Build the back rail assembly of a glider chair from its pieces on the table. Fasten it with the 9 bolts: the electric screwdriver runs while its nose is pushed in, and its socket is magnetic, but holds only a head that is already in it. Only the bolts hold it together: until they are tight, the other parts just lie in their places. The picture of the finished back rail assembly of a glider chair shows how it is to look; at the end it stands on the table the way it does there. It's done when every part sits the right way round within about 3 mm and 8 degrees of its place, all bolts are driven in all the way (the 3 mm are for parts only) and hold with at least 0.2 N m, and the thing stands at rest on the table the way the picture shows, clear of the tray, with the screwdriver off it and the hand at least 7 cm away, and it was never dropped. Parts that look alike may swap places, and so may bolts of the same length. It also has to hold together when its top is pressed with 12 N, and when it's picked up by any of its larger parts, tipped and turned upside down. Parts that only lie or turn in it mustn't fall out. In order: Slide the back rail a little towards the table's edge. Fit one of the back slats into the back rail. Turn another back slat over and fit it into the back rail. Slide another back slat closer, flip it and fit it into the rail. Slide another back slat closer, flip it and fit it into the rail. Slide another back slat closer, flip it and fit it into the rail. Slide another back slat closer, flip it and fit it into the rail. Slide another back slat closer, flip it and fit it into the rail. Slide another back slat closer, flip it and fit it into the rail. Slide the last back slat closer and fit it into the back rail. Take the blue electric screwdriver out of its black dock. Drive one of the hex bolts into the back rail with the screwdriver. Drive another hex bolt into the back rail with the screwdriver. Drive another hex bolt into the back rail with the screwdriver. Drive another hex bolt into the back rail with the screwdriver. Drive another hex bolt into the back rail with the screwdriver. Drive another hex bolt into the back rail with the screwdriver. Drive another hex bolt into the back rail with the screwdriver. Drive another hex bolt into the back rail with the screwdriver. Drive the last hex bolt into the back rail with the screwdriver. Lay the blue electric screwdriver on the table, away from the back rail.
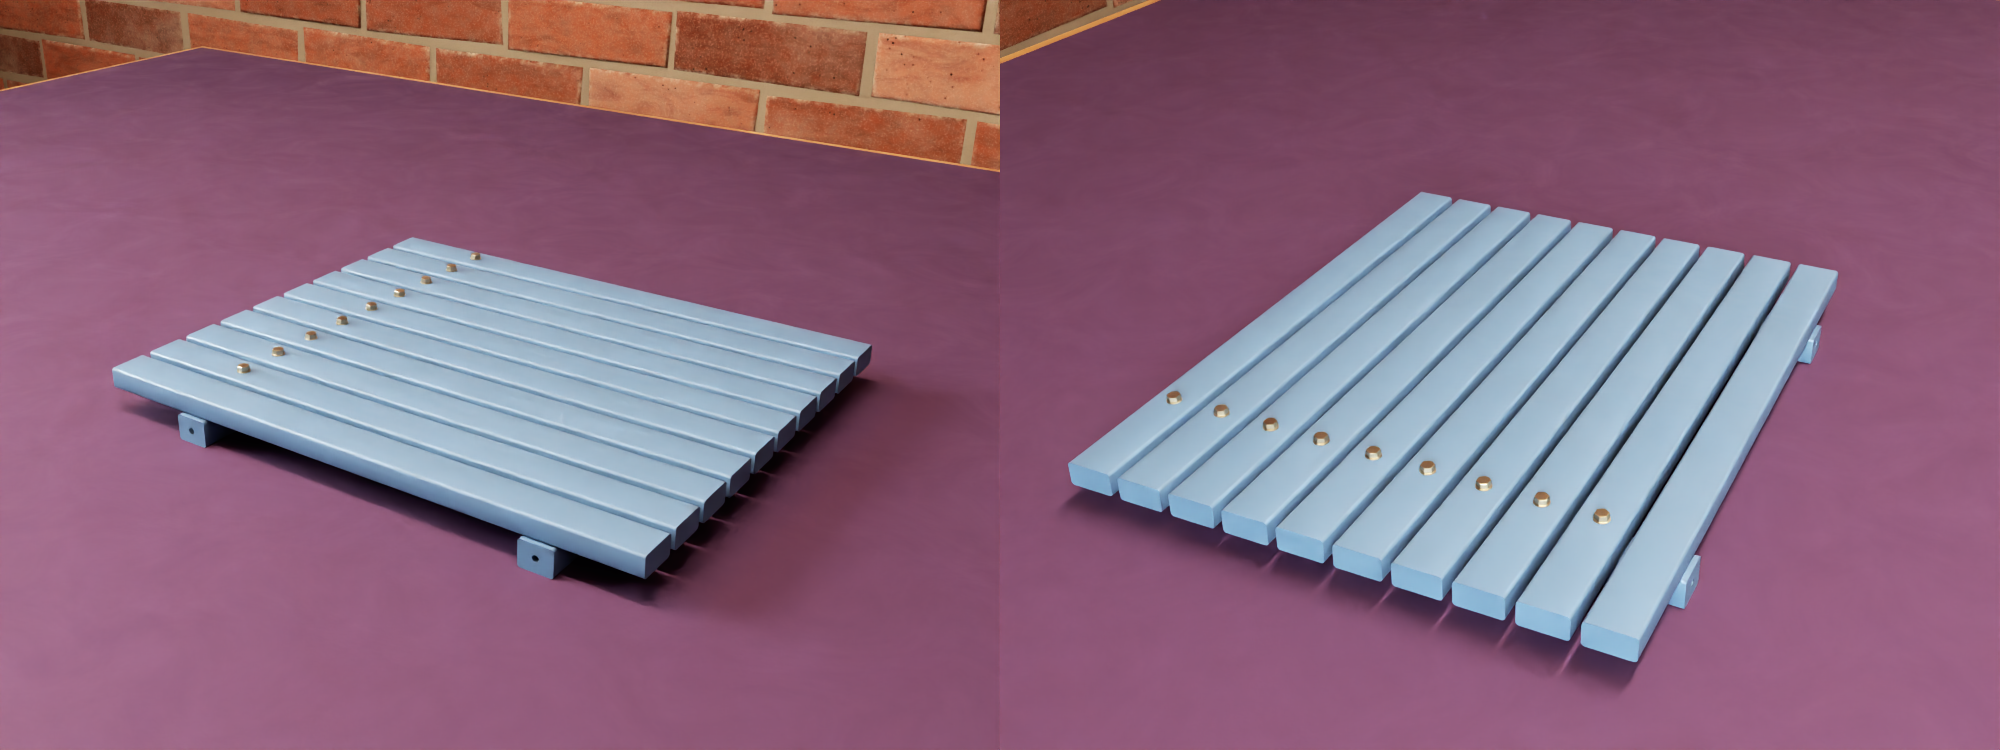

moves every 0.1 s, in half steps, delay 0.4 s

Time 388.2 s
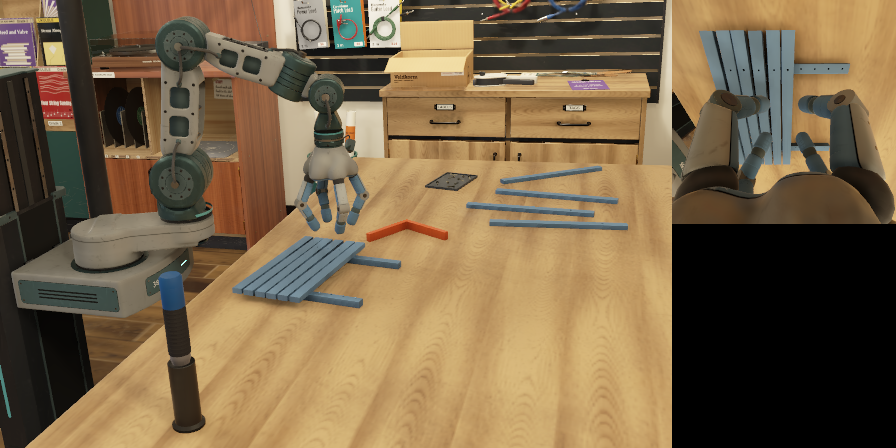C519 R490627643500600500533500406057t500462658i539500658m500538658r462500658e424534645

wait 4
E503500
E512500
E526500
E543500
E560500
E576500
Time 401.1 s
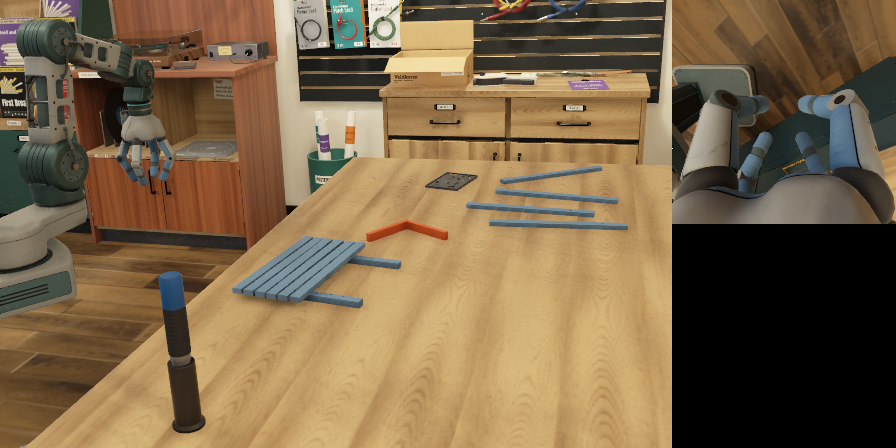C519 R366627753500600499599500489057t500462658i539500658m500538658r462500658e341534693

R515500496501504502500 B474498567
R513500498 B476498563
R515498497500504500500 B477498557
R520500498500504500500 B479498552
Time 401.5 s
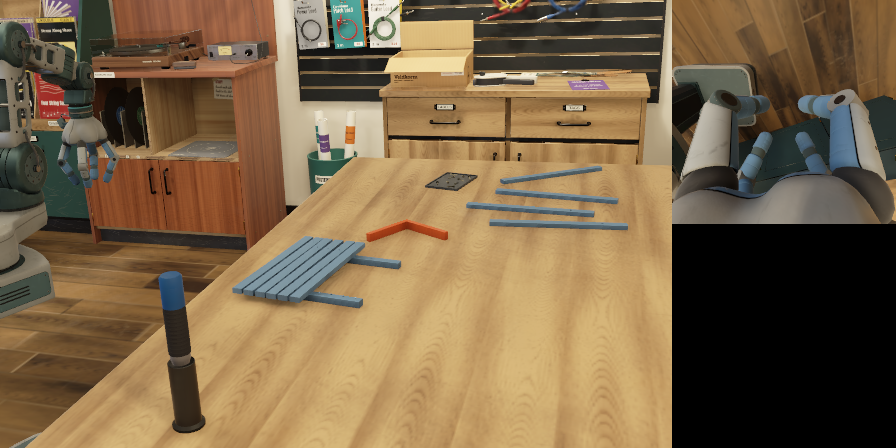C519 R329627753500600499599500511057t500462658i539500658m500538658r462500658e317534689

R521500498500504500500 B482498547
R525500497500504500500 B484499541
R526500499500506500500 B486499536
R525500498500506500500 B488499531
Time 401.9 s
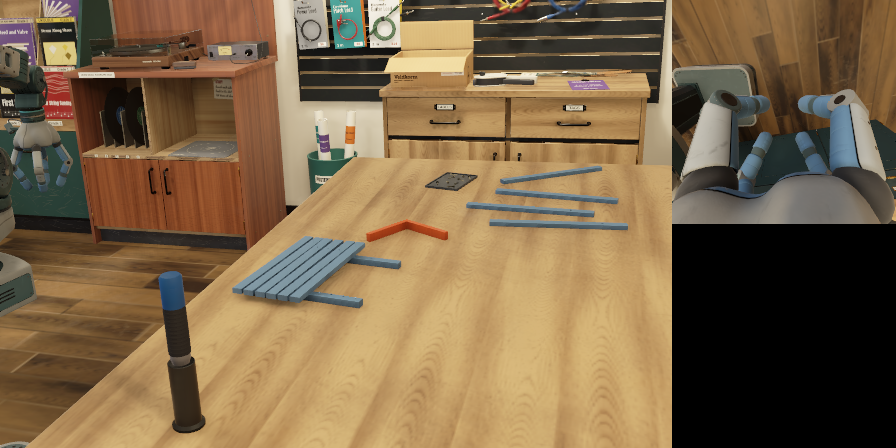C519 R301627748500600500596500527057t500462658i539500658m500538658r462500658e300534682

R523500500500504500500 B491499525
R525500500500504500500 B494499518
R528500501500506500500 B496499511
R528500502500506500500 B498499506
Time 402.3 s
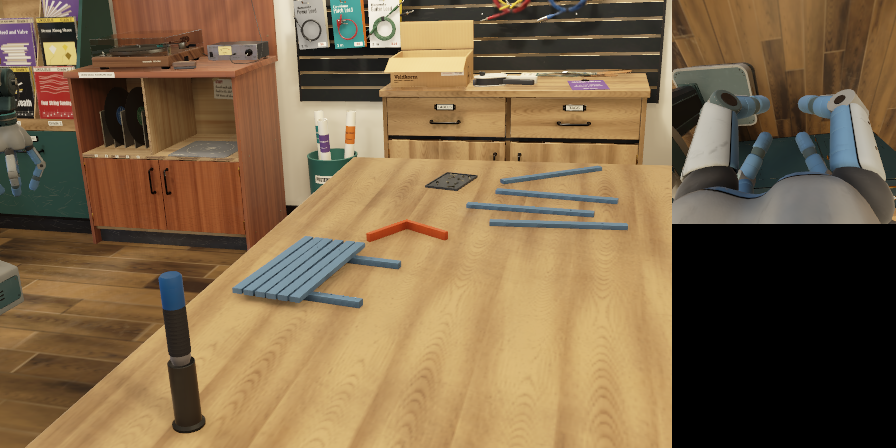C519 R288626741500600500593500535057t500462658i539500658m500538658r462500658e290534675

R525500500500506500500
R521500502
R513500500500502500500
R506500500500502500500
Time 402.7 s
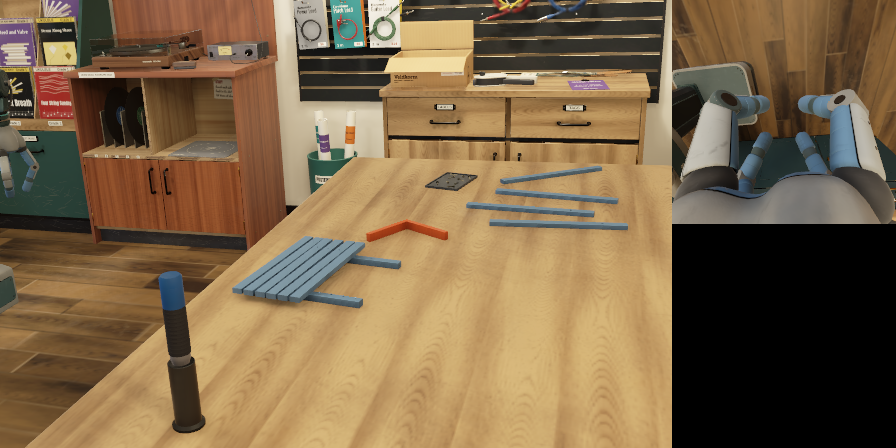C519 R286627739500600500593500536057t500462658i539500658m500538658r462500658e287534672

hold
hold
hold
R502500499
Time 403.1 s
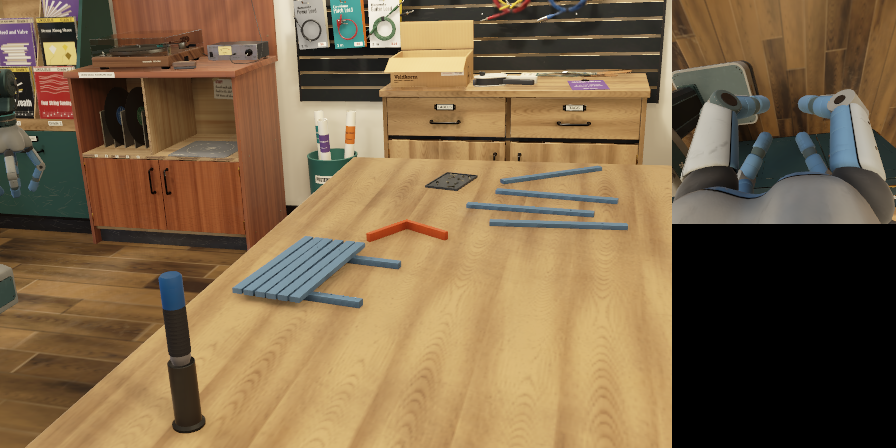C519 R290627739500600500594500534057t500462658i539500658m500538658r462500658e288534672

hold
hold
B500500500
B504500500
B513500500
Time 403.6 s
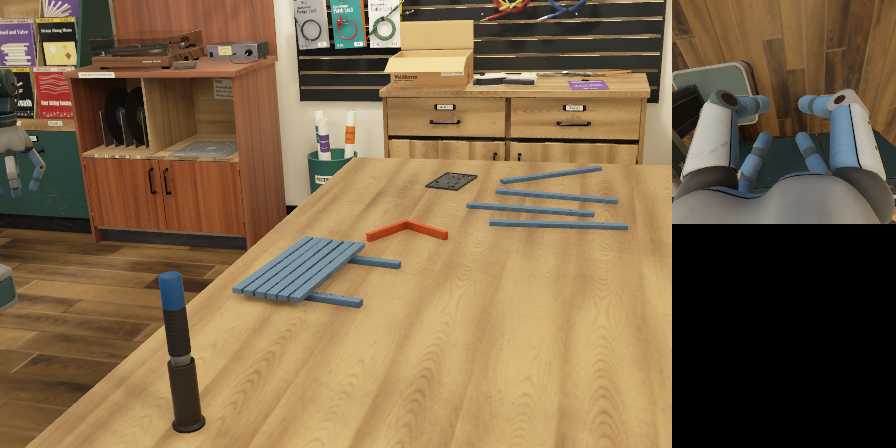C519 R290627739500600500594500534057t500462658i539500658m500538658r462500658e288534672

B523500502
R495502504 B533500506
R488500502500498500500 B542501509
R488500502 B549501509
R494500502500498500500 B556501507
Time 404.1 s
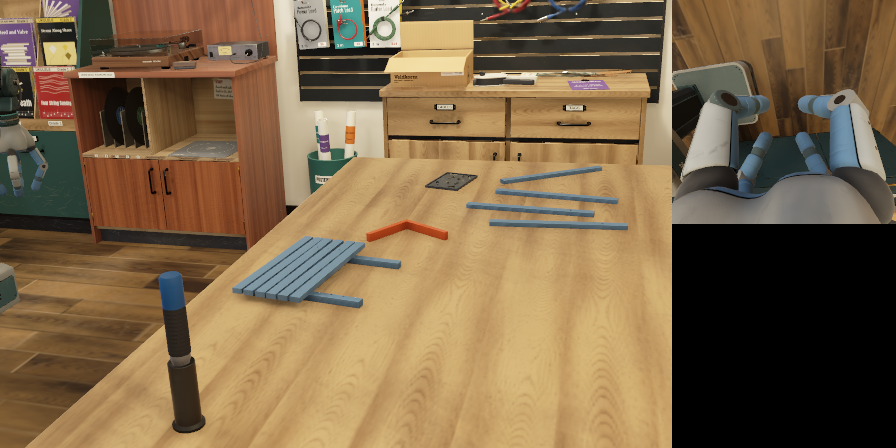C519 R292626741500600500594500533057t500462658i539500658m500538658r462500658e290534674

R500500500 B561502505
R505502503 B564502505
B566502503
R506500500500502500500 B566502501
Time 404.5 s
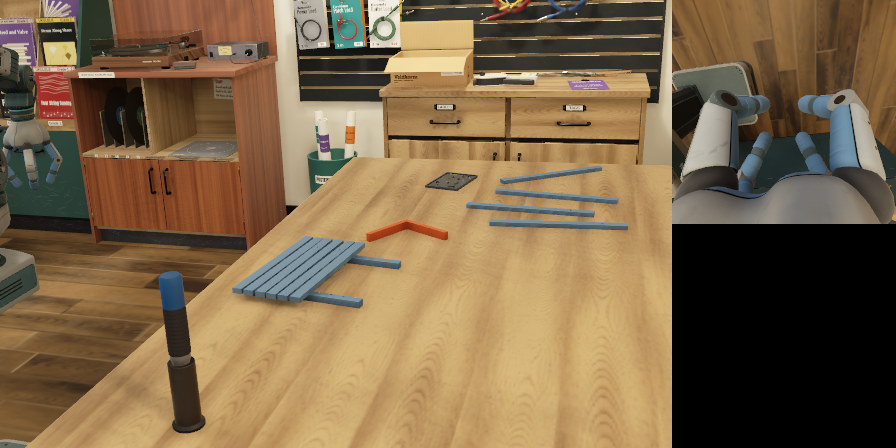C519 R296627758500600500594500534057t500462658i539500658m500538658r462500658e295534691

R506500500 B565502500
R506500498500502500500 B561501499
R506500500 B555501498
B549501498
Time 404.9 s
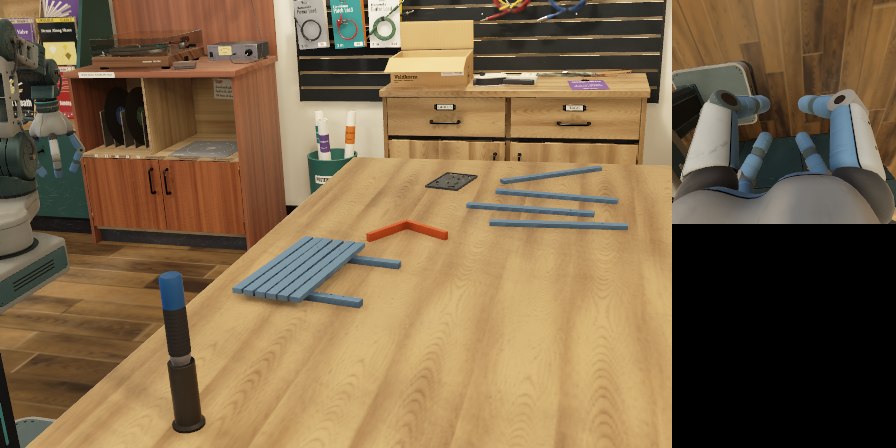C519 R304627785500600500594500535057t500462658i539500658m500538658r462500658e303534718

B541501498
B532501497
R501498497 B522501497
R501498497 B511501498
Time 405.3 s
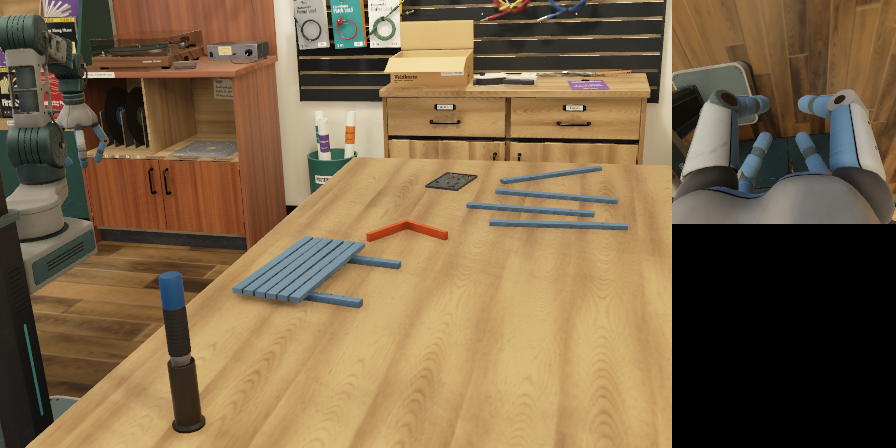C519 R313627811500600500594500534057t500462658i539500658m500538658r462500658e311534744

B504501497
R503498497500502500500 B502501494
R510500499 B503501487
R519500500500504500500 B506501480
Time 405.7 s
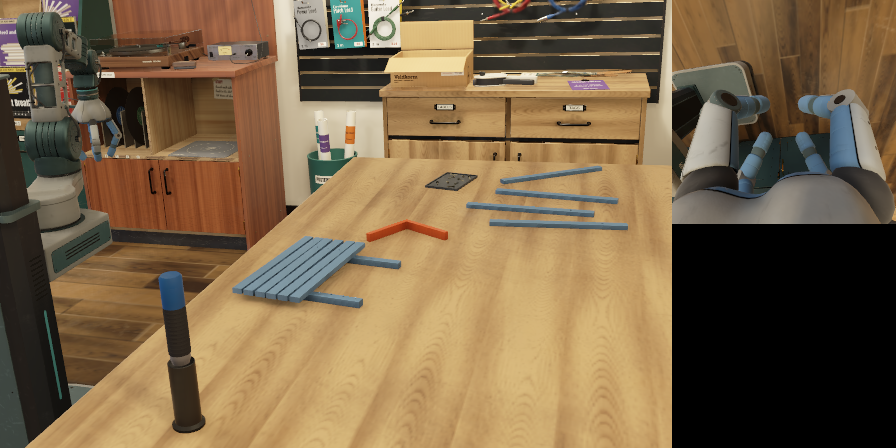C519 R317627825500600500594500534057t500462658i539500658m500538658r462500658e316534758

R525500500500506500500 B509501473
R530500500500506500500 B511501466
R531500497500506500500 B512501459
R530500494500508500500 B514500453
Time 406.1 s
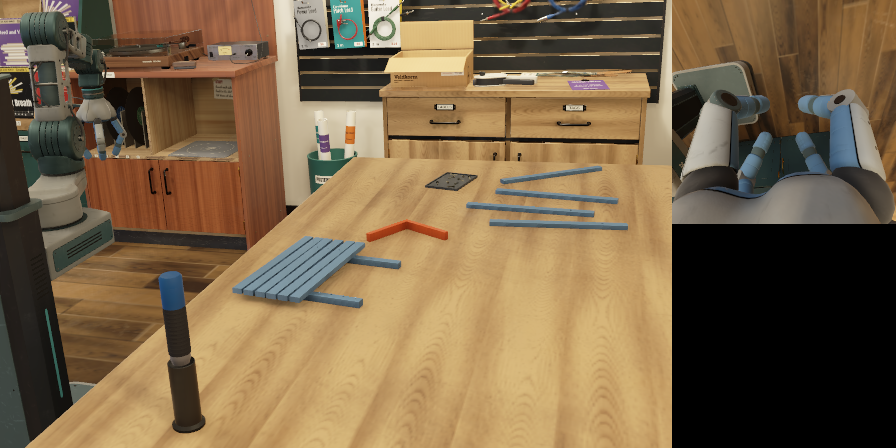C519 R321627826500600500595500531057t500462658i539500658m500538658r462500658e318534760

R528500494500508500500 B516500446
R526500494500506500500 B519500440
R524500494500504500500 B520500435
R524500493500506500500 B521499429
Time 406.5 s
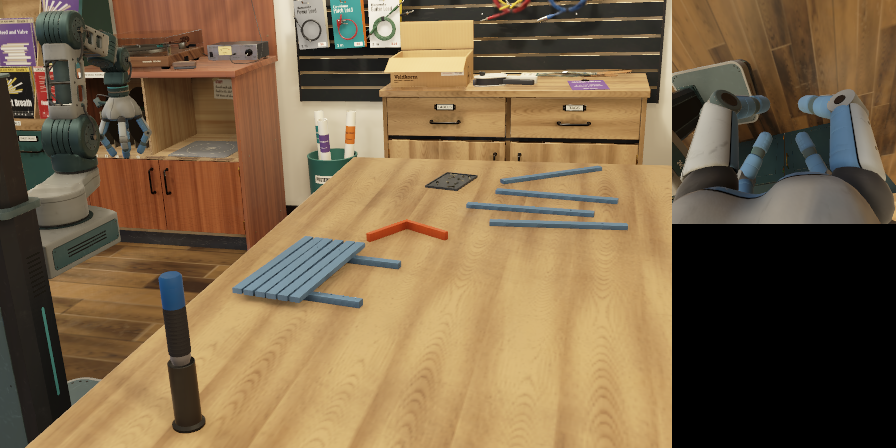C519 R341627829500600500598500518057t500462658i539500658m500538658r462500658e327534763

R524500489500506500500 B523499424
R522500489500506500500 B525499421
R516500492 B525498417
R516500491500504500500 B526498413
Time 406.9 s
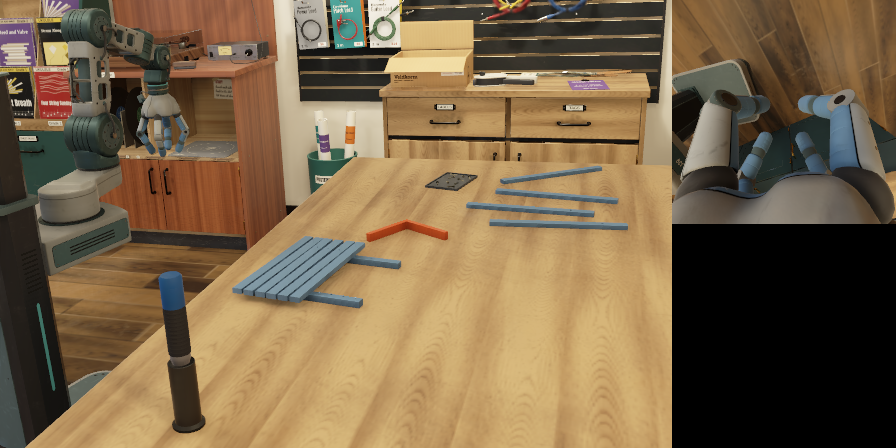C519 R370627828500600500600500497057t500462658i539500658m500538658r462500658e343534768

R514500488 B527498412
R508500494500502500500 B527498411
R505500494500502500500 B527497409
R504500493 B528497410
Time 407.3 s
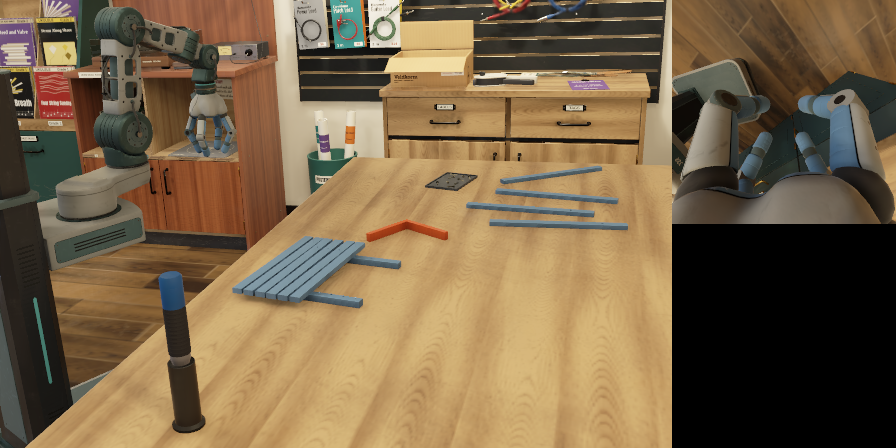C519 R406627820500600500596500472057t500462658i539500658m500538658r462500658e364534769

R502500497 B528497412
R497500501 B528497414
R497498503 B527497415
R498500506500498500500 B526497418
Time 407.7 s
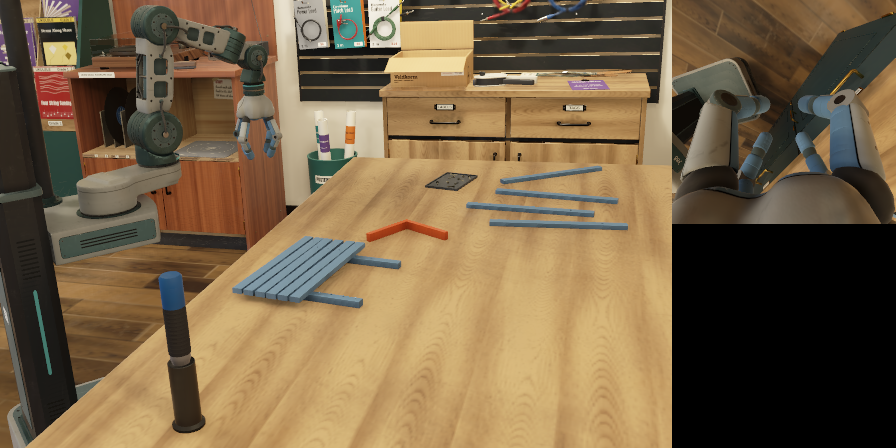C519 R442627802500600500584500446057t500462658i539500658m500538658r462500658e387534764

R496500507 B525497421
R496500511500496500500 B525497425
R496500514 B524497430
R497500516500496500500 B522498435
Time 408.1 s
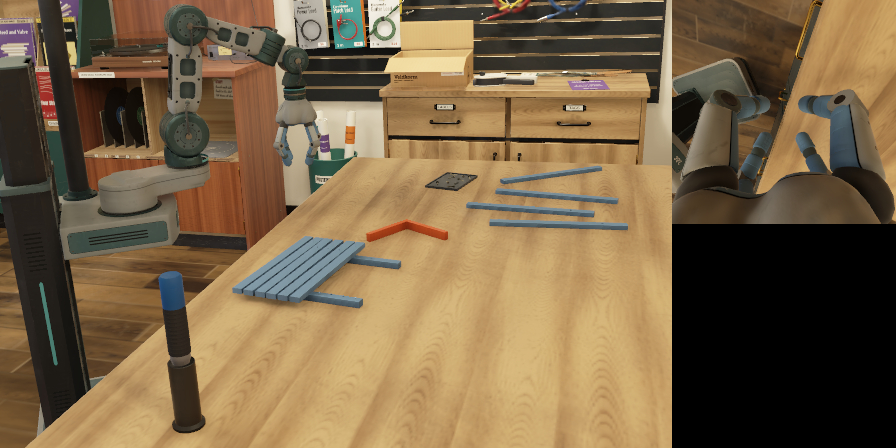C519 R470627777500600500568500426057t500462658i539500658m500538658r462500658e407534755

R494498518500496500500 B520498440
R495498520500494500500 B519498444
R497500518 B517498448
R499500520500496500500 B515498454
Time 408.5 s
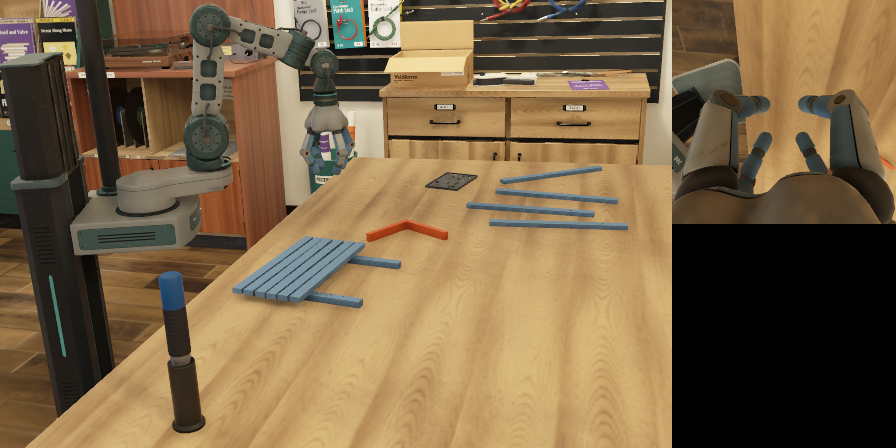C519 R489627751500600500550500414057t500462658i539500658m500538658r462500658e423534743

R498498523500494498500 B514498461
R501500524500494500500 B512499467
R502500524500494500500 B509499473
R500500525500494500500 B507499478
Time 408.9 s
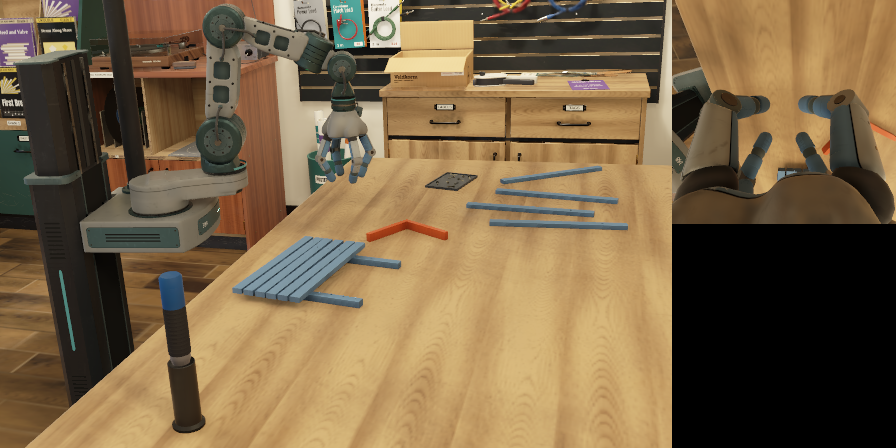C519 R499627731499600500537500407057t500462658i539500658m500538658r462500658e433534732

R499500525 B505499484
R501500525500496500500 B503499491
R499498525500494500500
R499498523500494500500
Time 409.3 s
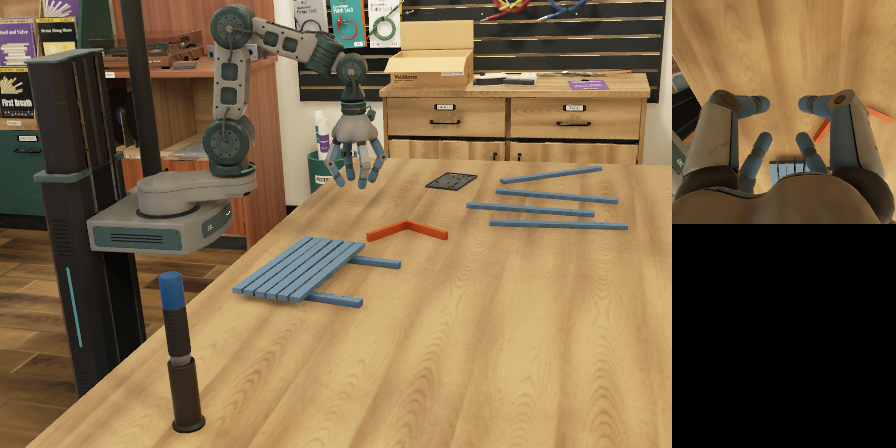C519 R505627720500600500531500405057t500462658i539500658m500538658r462500658e438534726

R499500517500496500500
R501500510
R501500504
hold
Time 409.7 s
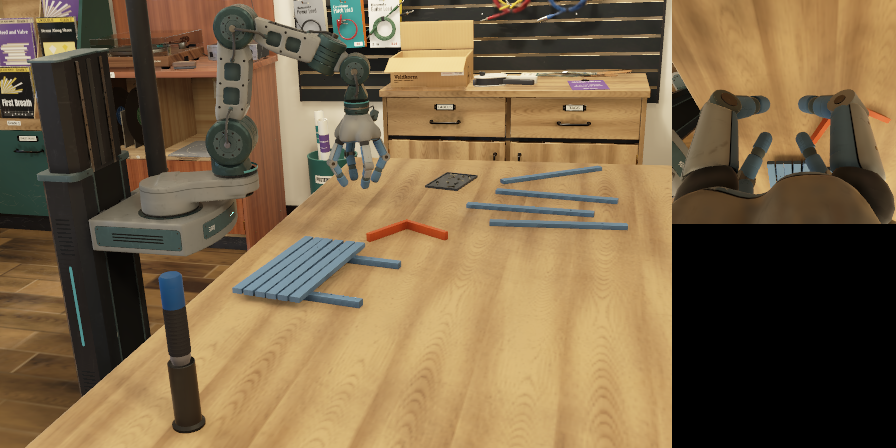C519 R506627721500600500532500405057t500462658i539500658m500538658r462500658e440534725

hold
hold
hold
R498500501
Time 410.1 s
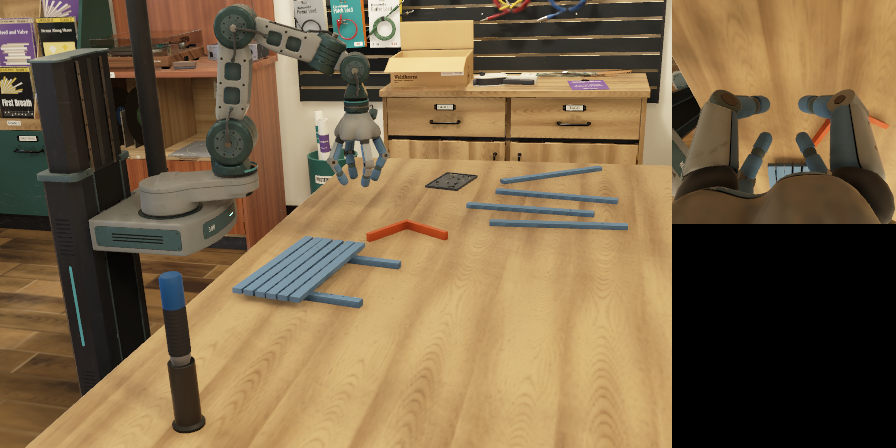C519 R506627724500600500533500406057t500462658i539500658m500538658r462500658e439534726

R500500500 B500500500
hold
hold
hold
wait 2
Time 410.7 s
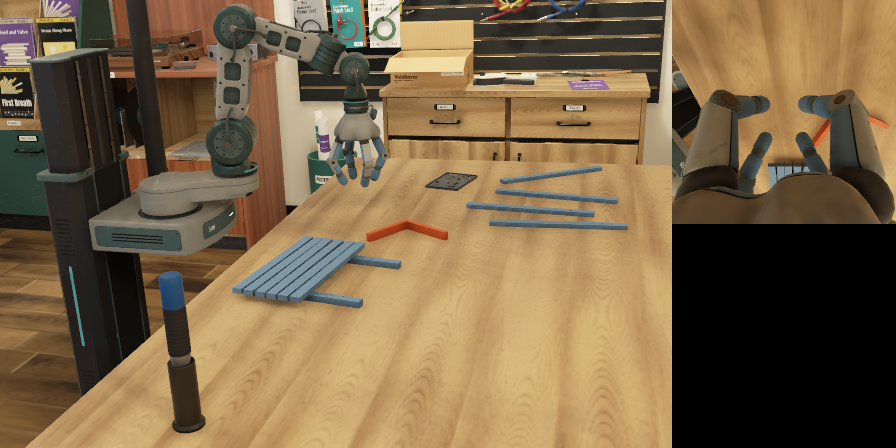C519 R506627724500600500533500406057t500462658i539500658m500538658r462500658e439534726

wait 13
B508500500
B521500500
B528500503
R504502505 B525500506
R497498509500498500500
hold
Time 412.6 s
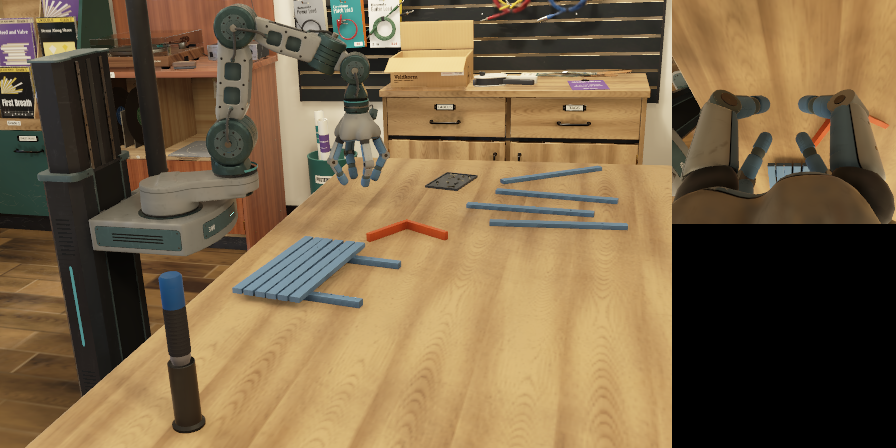C519 R507626723500600500533500405057t500462658i539500658m500538658r462500658e441534726

R496496499
R501500489500502500500
R503502489
R498500494500502500500
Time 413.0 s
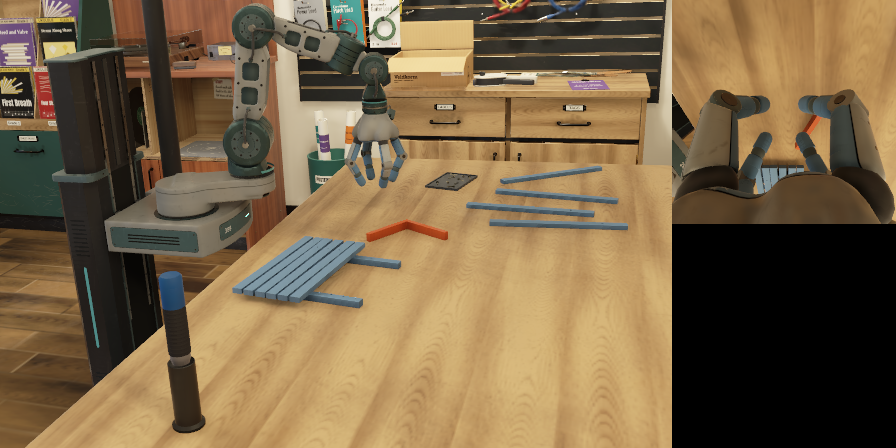C519 R517627721499600500534500406057t500462658i539500658m500538658r462500658e450534723

hold
R500500500
R501500502
hold
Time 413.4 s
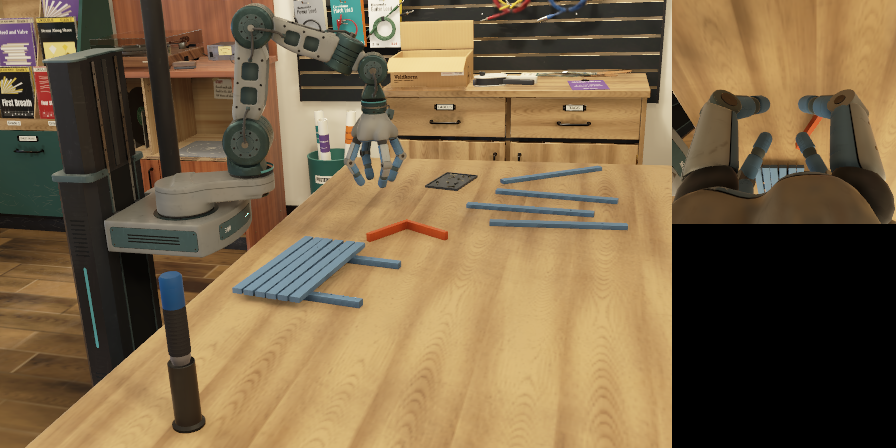C519 R516627721499600500533500406057t500462658i539500658m500538658r462500658e450534723

R501500502
R500500500
hold
hold
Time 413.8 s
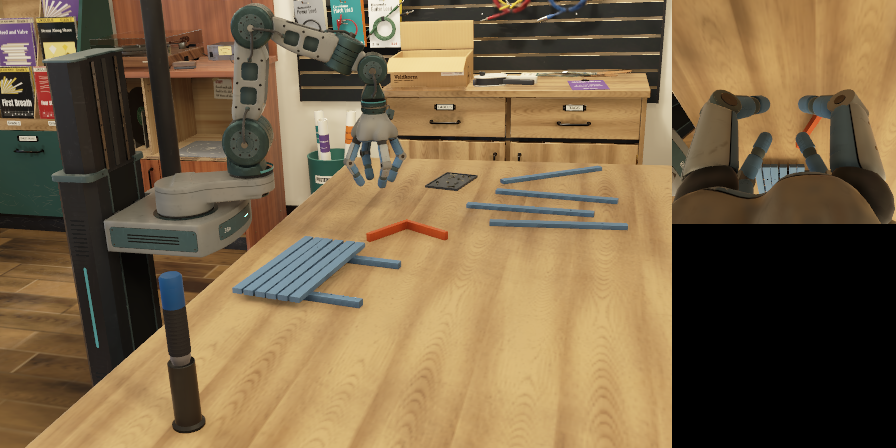C519 R516627720499600500533500405057t500462658i539500658m500538658r462500658e450534723

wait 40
R505500503499506498500
R513500507498512494500t500499500m500501500r499500500
R523502514497522490500
R531504520496532489500
R540506527497542484500i501500500
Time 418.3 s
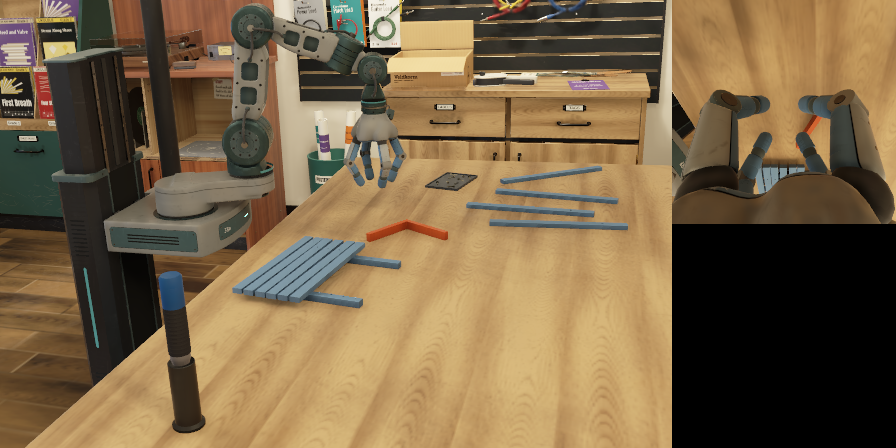C519 R516627720500600500532500405057t500462658i539500658m500538658r462500658e450534723

R550506533497550478500
R557506535499556475500t500499500m500501500r499500500
R560508538500560473500
R564508539503562470500i501500500
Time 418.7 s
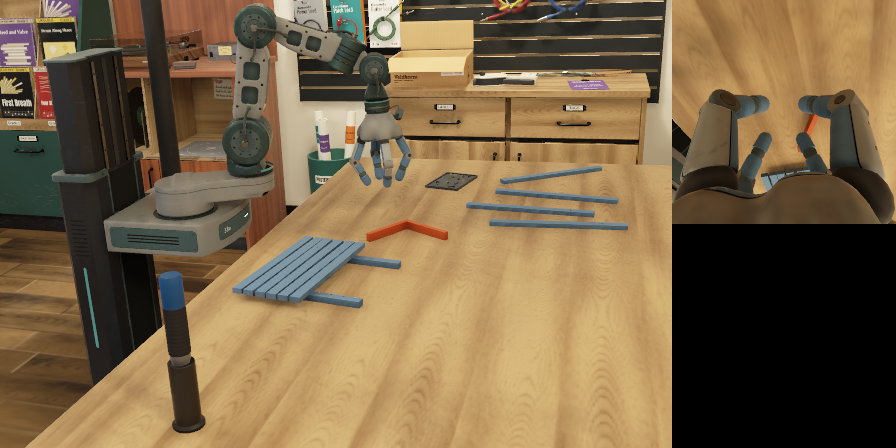C519 R522627724506600497514496401059t500461658i539500658m500539658r461500658e451534725

R563506539505562469500
R563506539509560468500t500499500m500501500r499500500
R564506539510558465500
R564508539512558465500i501500500m500501500r499500500
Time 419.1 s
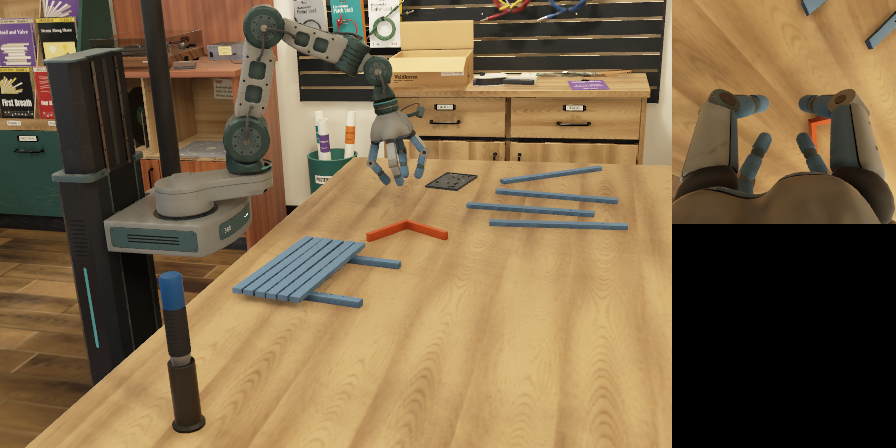C519 R534629731521597491472497404061t500460658i540500658m500540658r460500658e454535732

R566508536516556464500
R567510527515546466500
R569514514512536471500
R570516501507526475500
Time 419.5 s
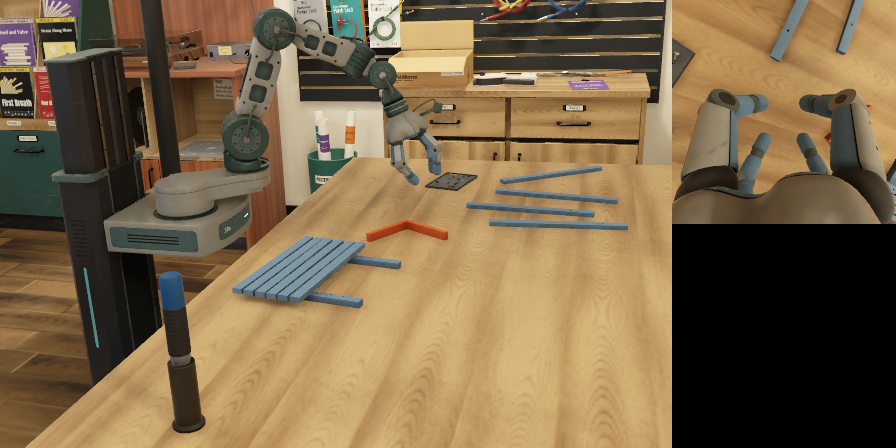C519 R548630739537591484434514426062t500459658i540500658m500540658r460500658e460538740

R568518491504516480500
R564518482500506485500
R560520477498502488500
R554518479496500489500
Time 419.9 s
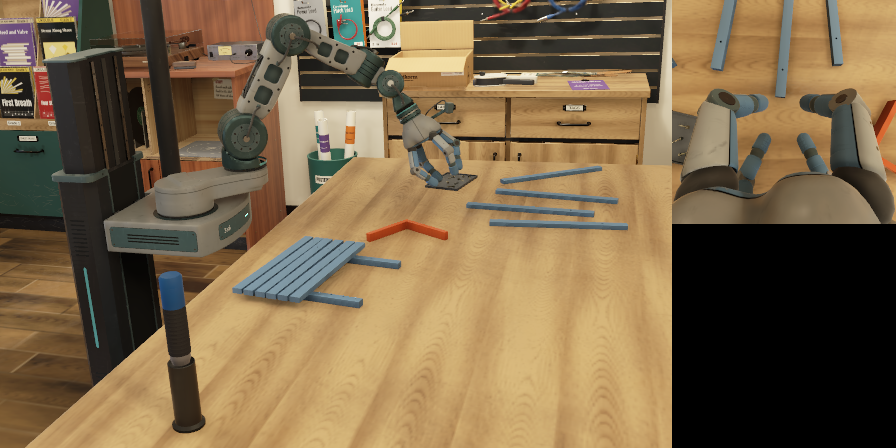C519 R563633743550584479420536452063t500459658i541500658m500541658r459500658e467542747

R545514482497500490500
R535512485498498492500
R527510487498498494500
R520506492
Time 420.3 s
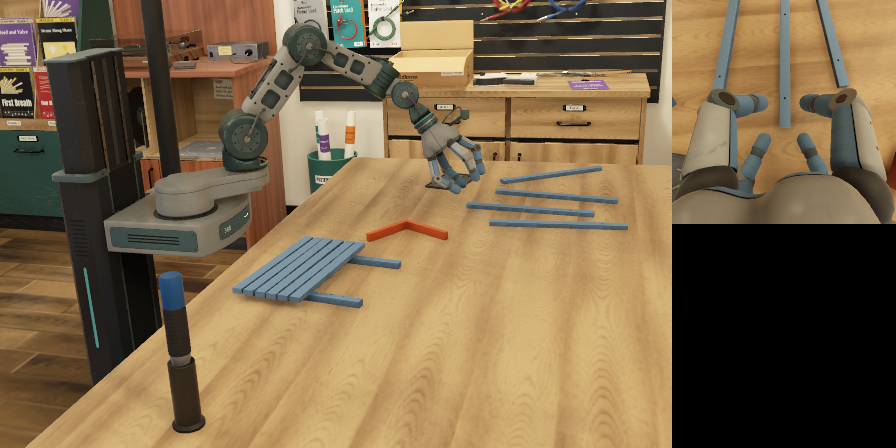C519 R576637740557578476421544456063t500459658i541500658m500541658r459500658e477549748

R517504493499500496500
R511504495
R508502498
R504500499
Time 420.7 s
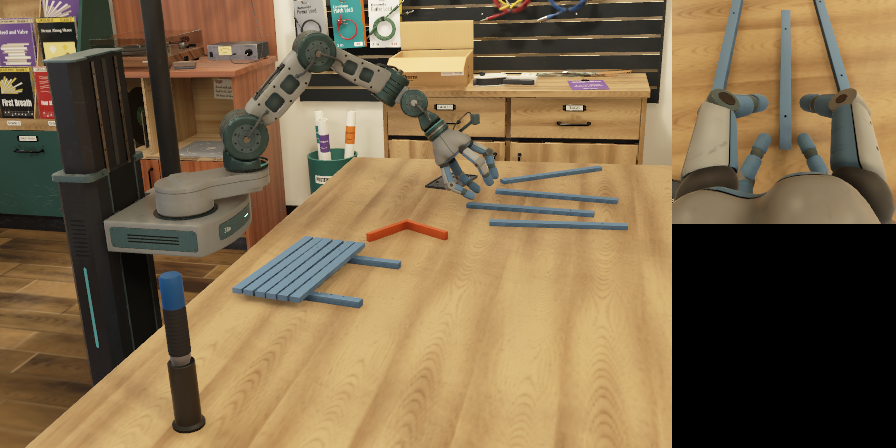C519 R583639737561575475424546455063t500459658i541500658m500541658r459500658e482553747

hold
hold
hold
hold
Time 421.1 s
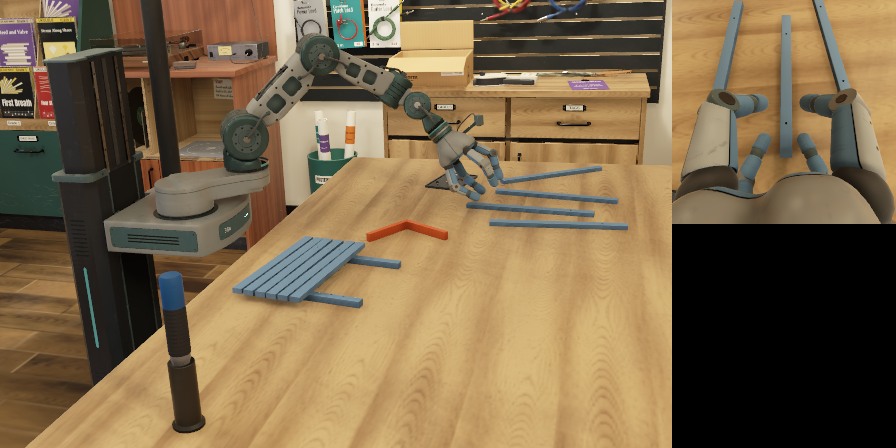C519 R585640736562574474424547455063t500459658i541500658m500541658r459500658e484555747

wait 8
R497508499
R495518497
R495522497
R497520499
R497518499
R500518500t500505500i495500500m500495500r505500500
R498514501t500504499i495500499m500496499r505500499
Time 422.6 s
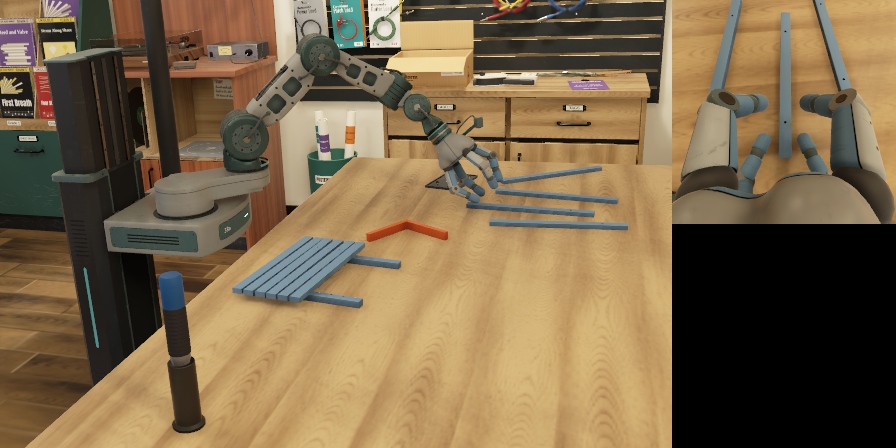C519 R585641736561575474424547455063t500459658i541500658m500541658r459500658e485555747

R495512504t500507498i490500497m500491497r510500497
R493510504t500509497i487500496m500487496r513500496
R492508502t500506499i492500498m500491498r509500498
R494506500t500505499i493500498m500492498r507500498
